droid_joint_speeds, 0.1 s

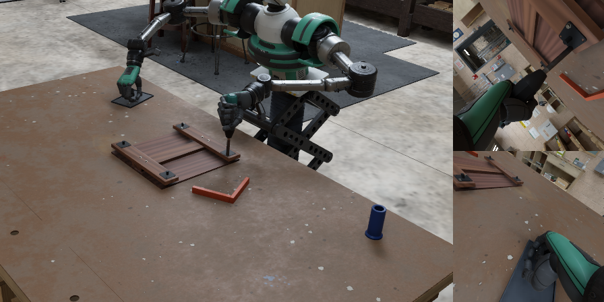R joints 90 68 -88 99 89 -42 11, 581 -242 766, -10 21 -97, 93 37 -1, 0, tips 17 36 107, 18 58 108, 7 43 74, -10 40 66, -22 39 60. L joints 78 74 -70 114 5 -48 -12, 659 381 931, 69 72 -11, -69 69 20, 0, tips 36 -65 102, 20 -35 72, 5 -34 72, -9 -29 69, -21 -28 68. Torso joints 143. Base. Camera 1787 1590 1714, -60 -65 -47, -75 66 5

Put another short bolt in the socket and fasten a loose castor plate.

[-0.06, -0.03, -0.01, -0.04, -0.03, 0.06, -0.01, 1.00, 0.000, 0.000, 0.000, 0.000, 0.000, 0.000, 0.000, 0.000, 0.000, 0.000, 0.000, 0.000, 0.000, 0.000, 0.000, 0.00, 0.00, 0.00, 0.00, 0.00, 0.00, 0.00, 1.00, 0.000, 0.000, 0.000, 0.000, 0.000, 0.000, 0.000, 0.000, 0.000, 0.000, 0.000, 0.000, 0.000, 0.000, 0.000, 0.000, 0.000, 0.000, 0.00]
